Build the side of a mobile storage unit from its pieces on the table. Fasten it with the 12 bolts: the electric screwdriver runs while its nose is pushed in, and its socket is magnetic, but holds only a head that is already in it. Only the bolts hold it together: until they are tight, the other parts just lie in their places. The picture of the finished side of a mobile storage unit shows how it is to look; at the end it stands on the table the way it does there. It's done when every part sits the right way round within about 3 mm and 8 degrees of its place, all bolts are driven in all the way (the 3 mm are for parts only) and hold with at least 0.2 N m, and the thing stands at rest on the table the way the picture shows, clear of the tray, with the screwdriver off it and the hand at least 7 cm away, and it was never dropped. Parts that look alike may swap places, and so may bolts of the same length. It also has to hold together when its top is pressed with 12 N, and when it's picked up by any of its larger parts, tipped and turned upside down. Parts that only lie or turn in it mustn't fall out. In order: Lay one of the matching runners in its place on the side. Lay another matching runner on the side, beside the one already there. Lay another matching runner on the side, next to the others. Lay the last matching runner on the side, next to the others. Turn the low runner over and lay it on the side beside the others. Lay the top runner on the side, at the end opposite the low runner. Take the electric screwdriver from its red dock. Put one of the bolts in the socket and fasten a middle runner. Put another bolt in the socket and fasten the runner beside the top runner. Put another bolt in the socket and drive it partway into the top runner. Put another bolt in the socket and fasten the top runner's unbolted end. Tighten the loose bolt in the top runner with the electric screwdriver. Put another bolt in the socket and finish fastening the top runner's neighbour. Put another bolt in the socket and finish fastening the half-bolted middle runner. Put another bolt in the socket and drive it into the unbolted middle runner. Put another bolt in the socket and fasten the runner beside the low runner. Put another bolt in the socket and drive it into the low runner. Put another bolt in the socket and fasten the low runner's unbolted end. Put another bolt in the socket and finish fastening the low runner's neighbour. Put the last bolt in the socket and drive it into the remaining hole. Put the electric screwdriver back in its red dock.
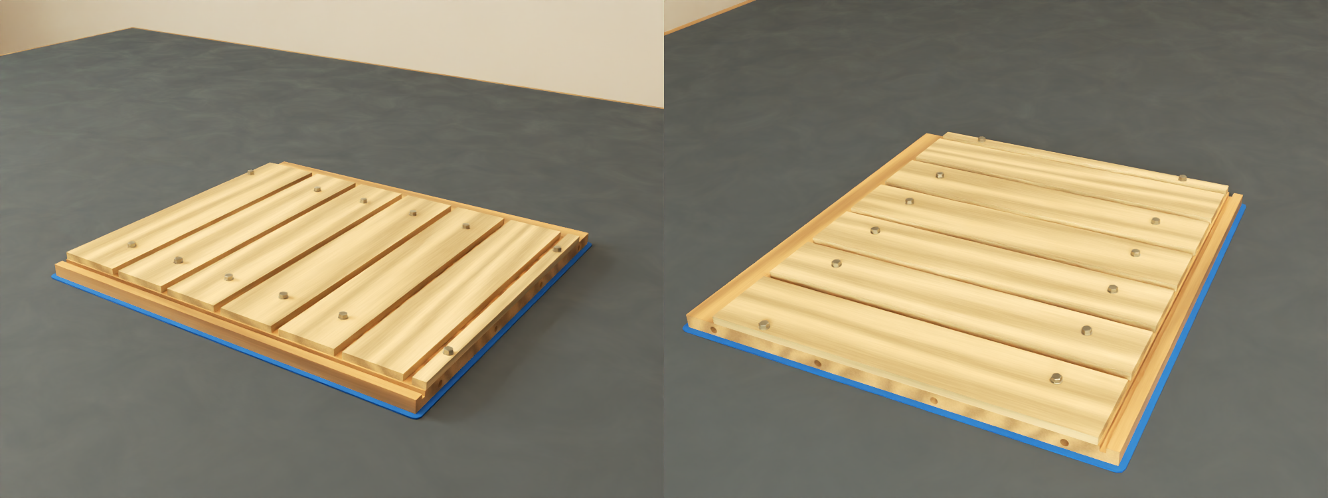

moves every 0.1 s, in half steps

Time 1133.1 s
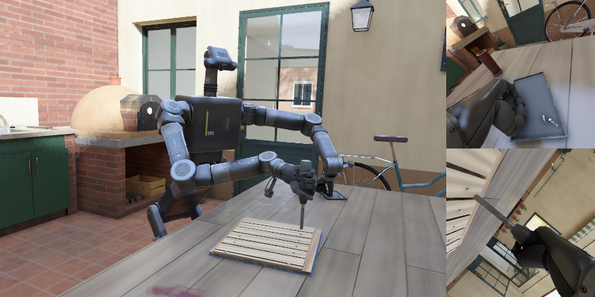C508 R567567493495509401599515497000t535563603i520537570m506535570r491531565l479530563e469568548 L631610639522597513526507404000t518461605i520449607m507456565r491459558l479460552e614526671

Rm500508487 Lm500499498r499499499l500499499
Ll500499499
Rr499513489 Lr499499499
Lr500498499
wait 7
Rm499507487
hold
hold
Rr498512488
Ri501509484 Lt502489493
R498494501 L498494501
R498488501m500508488 L496478500
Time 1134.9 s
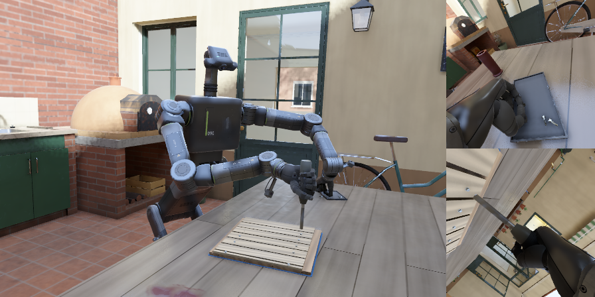C508 R567566493495509401599515497000t535563603i520537570m505535570r491531565l478530563e469568548 L631610639522597513526507404000t518461605i520449607m507455563r490457556l478458551e614526671

R498482505 L487464500501496497500
R501484511505500497500 L466456503505484493500
R505490515512498497500 L443458506511470490500e502482490
R508496516516498497500m501507487 L422460504514456487500e502480481
R506498517520498495500 L407462505514446484500e501478479
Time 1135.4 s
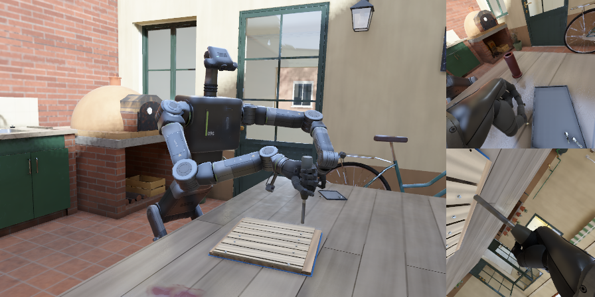C508 R569565496497517402599513499000t535563603i520537570m506535570r491531565l479530563e471568548 L618600641525593526549510414000t518461606i520449607m507455563r490457556l478458551e615522671

R506498517522498494500 L401464510515442481500e500482487
R510498520522498494500 L401464510515442481500
R510502522522498494500 L403466507516442483500
R513502523522498494500 L414470497517442485500
R513502523523496493500 L434476483520442486500e498500483
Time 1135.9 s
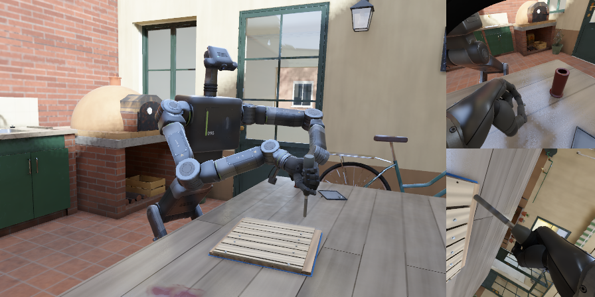C508 R572567502500535406600507503000t535563603i520537570m506535570r491531565l479530563e474568550 L594591642520584551587509451000t518461606i520449607m507455563r490457556l478458551e615520670

R513502523523496493500 L457484472523442489500
R511502523522498494500r499513489 L477490462525440492500i502510494
R511504523522498494500 L491498458526442494500
R510502526522498494500 L499500452528442493500t502488493
R510500524522498494500 L501500448528442493500i502510494e493516463
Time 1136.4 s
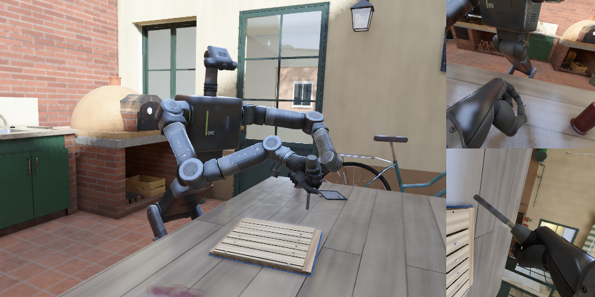C508 R576569508504551414600502506000t535563603i520537570m506535570r491531565l479530563e477568552 L590589634495570572600508498000t518461606i519449608m507455563r490457556l478458551e614523662

R510500524522498494500m500508487 L503502447526444494500
R510500522522496494500 L506502448526444494500
R511502523522496494500 L508502447527444496500
R511502523522498494500i502509485 L507500446527444496500i502510493
R510504522522498494500e505492493 L504502449528444493500
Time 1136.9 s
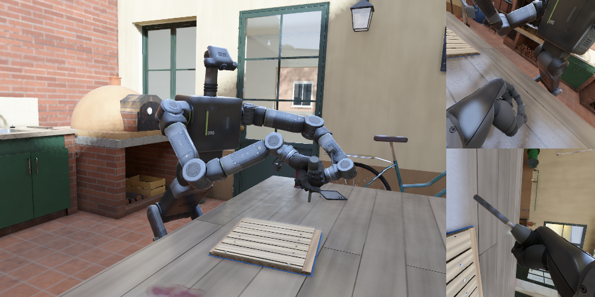C508 R580571515510567426600494508000t535563603i520537570m506535570r491531565l479530563e480568554 L591590618455550574585496553000t518461606i519449608m507455563r490457556l478458551e612529656

R511504519522498494500e501486484 L501500453528444493500e498520505
R510502520522498494500 L501500453528444493500e499528521
R510502522522496494500 L504498454526444494500e499532530
R511500523522496494500 L504498454528442493500e499532534
R511500523522498494500e504490494 L505498451529442495500e498530537
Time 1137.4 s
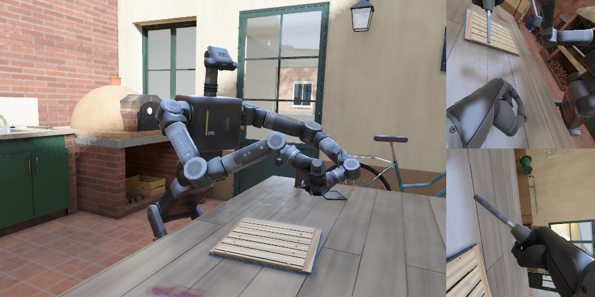C508 R584573520515577438599488509000t535563603i520537570m506535570r491531565l479530563e481566553 L591589605427537557552476582000t519461606i519449608m507455563r490457556l478458551e611535661

R510500522522498494500e500486487 L502500450527442496500e500522536
R506502517522498494500 L502500450526444494500
R506500517517498494500 L503496452528444493500
R504502518513498496500m499507487 L500496453528442493500
R504502518i501509485 L498496454528442493500
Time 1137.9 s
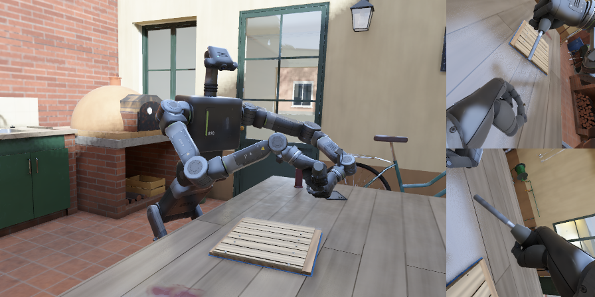C508 R587575526520586452598482508000t535563603i520537570m505535570r491531565l479530563e481565552 L592590590407531517500451587000t519461606i519449608m507455563r490457556l478458551e612536670

R503502516 L498494454528442493500i502510494
R503502516r498512488 L499494456529442495500
R501504515 L498494454529442495500t501488492
R501504515 L498494454528442493500e507456501
R501506515m500508487 L500492458524450495500
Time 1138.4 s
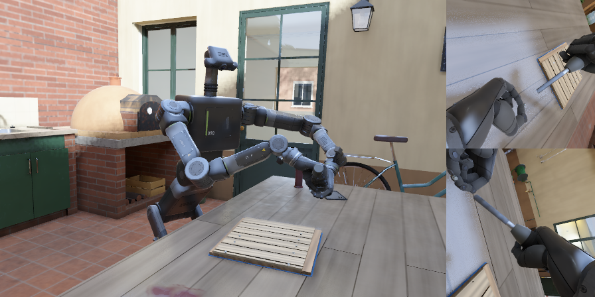C508 R588577529520586452598482508000t535563603i520537570m505535570r491531565l478530563e482567554 L592589576410537478458433561000t519461606i519449608m507455563r490457556l478458551e614528675

R501506515 L499492476513470498500
R501508515
R501504515m501507487 L498498501502498499500
R500504513r499513488
hold
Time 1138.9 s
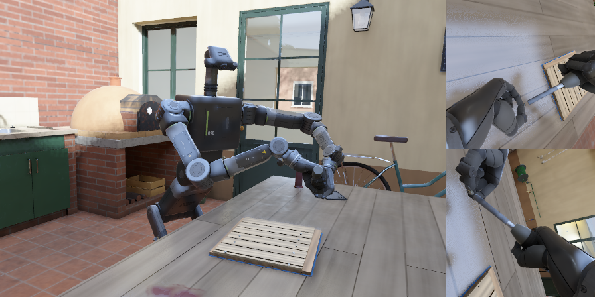C508 R589580533520586452598482508000t535563603i520537570m506535570r491531565l479530563e482568556 L592589574412538471452430554000t519461606i519449608m507455563r490457556l478458551e614524674

R497498504
hold
L498496501
hold
hold
hold
hold
hold
hold
Rm500508488
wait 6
Rr499513489
hold
hold
hold
Rm499507487
hold
hold
hold
R498496505m500507487r498512488
R499496507
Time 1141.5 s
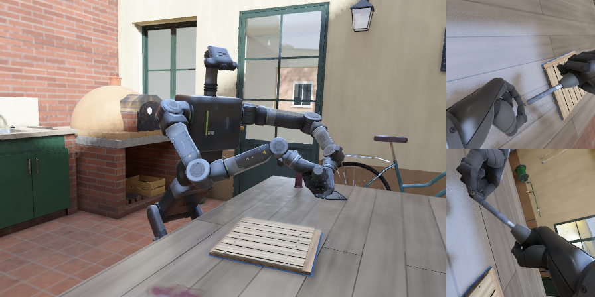C508 R589580533520586452598482508000t535563603i520537570m505535570r491531565l479530563e483568557 L592588574412538472453430554000t519461606i520449608m507455563r490457556l478458551e614524674

hold
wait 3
R498494501
R499494503m501507487
R500492504
hold
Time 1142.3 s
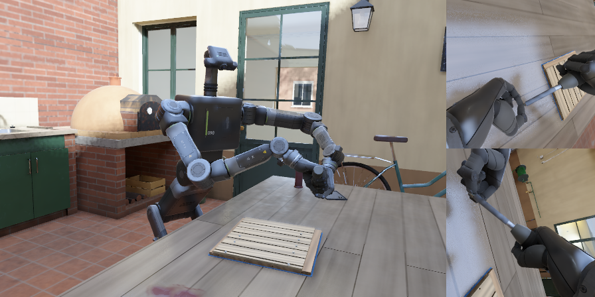C508 R590579534520586452598482508000t535563603i520537570m506535570r491531565l479530563e483568557 L592588574412538472453430554000t519461606i519449608m507455563r490457556l478458551e614524674

hold
R496496502 Lt501488491
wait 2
R497498504r499513489
R496502506
R498506510
R498506510m500507487
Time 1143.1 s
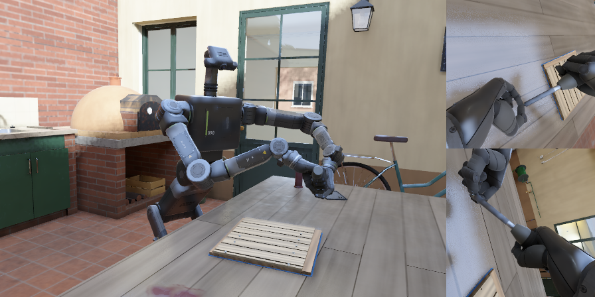C508 R589580535520586452598482508000t535563602i520537570m506535570r491531565l479530563e483569558 L592589574412538472453430554000t518461606i519449608m507455563r490457556l478458551e614524674

R498506510
R498504510
R498502510
Ri501509484
hold
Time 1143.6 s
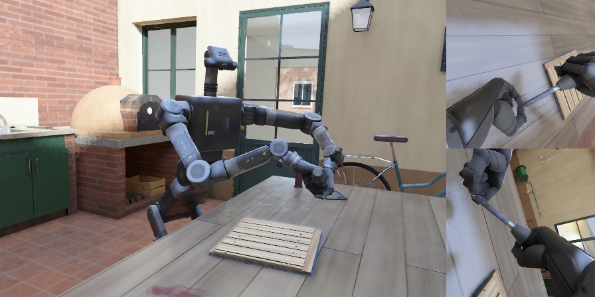C508 R589581536520586453598481508000t535563603i520537570m506535570r491531565l478530563e483570558 L592589574412538472453430554000t518461606i519449608m507455563r490457556l478458551e614525675

R498500510
hold
R498502510
R498502510
R501502511
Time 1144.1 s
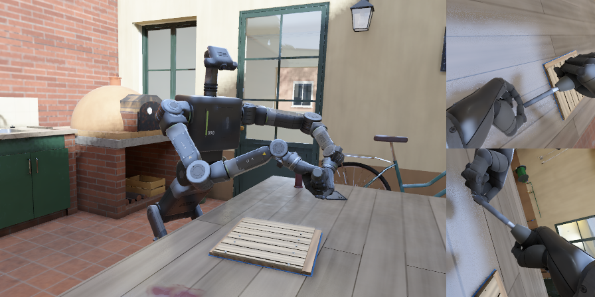C508 R589582537520586454598481508000t535563603i520537570m506535570r491531565l478530563e483570558 L593589575412538472453430554000t518459603i519449608m507455563r490457556l478458551e614525675

R502502513
R499504512 Lt501491496i502512492
R499504512 L495492494497500499500
hold
R499500507i502509485 Lt502489495
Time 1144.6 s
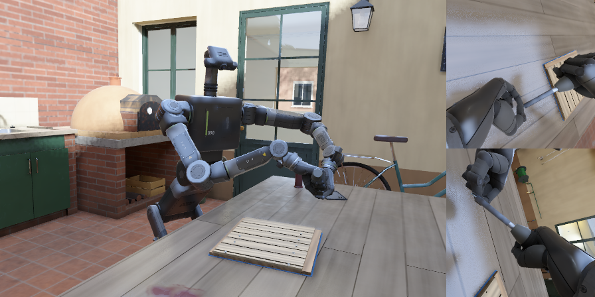C508 R590582537521586454598481509000t535563603i520537570m505535570r491531565l478530563e483570559 L593589575412538472452430554000t517459605i520450607m507455563r490457556l478458551e614525675

R497494499
R496488495r499512488l500512485
R496486495
R497488499
hold
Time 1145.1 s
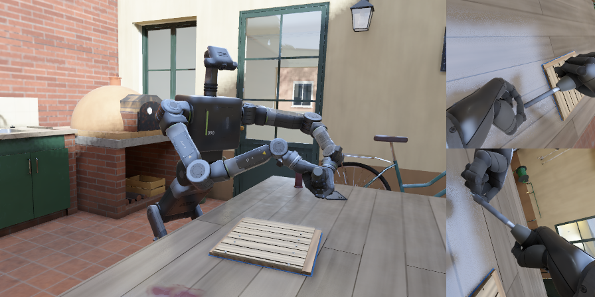C508 R589581536520586453598482509000t535563603i520537570m506535570r491531565l479530563e483569558 L592589574412538471452431554000t517458605i520450607m507455563r490457556l478458551e614525675

hold
R498494501l499511485
hold
hold
hold
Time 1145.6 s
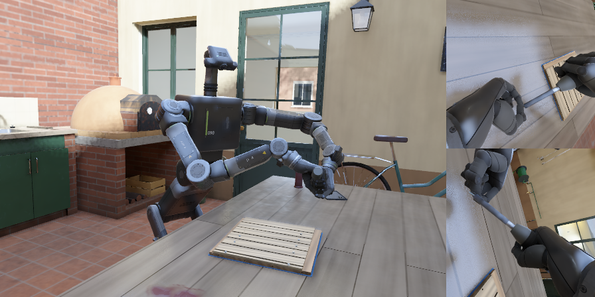C508 R589581535520586453598482509000t535563603i520537570m506535570r491531565l479530563e483569557 L592589574412538471452431554000t517458605i520450607m507455563r490457556l478458551e614525674

Rr498512489
hold
Ri501509485
Rl499511485
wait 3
Rm499508488
R498494501 Lt501493496i501506495m500500502r500501502l500500501
R497494499 Lt501501499i500497498m500501507r500503504l501502505
